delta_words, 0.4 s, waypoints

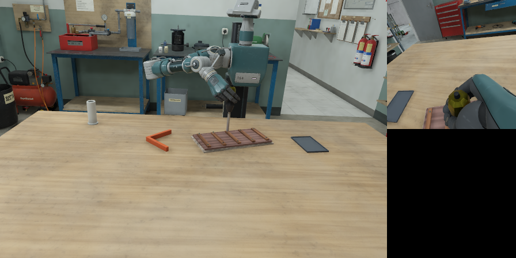R 198 352 1198, 75 66 3, 1 4 -100, 0, tips 14 40 122, 22 49 123, 6 50 123, -10 44 55, -22 42 51. Base. Camera 527, 2 38 92, 100 -4 0

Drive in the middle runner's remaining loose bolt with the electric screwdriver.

R down 4 away 1 tipaway 0t498528486i498488495m499483489r500499501l501499500 B500500500
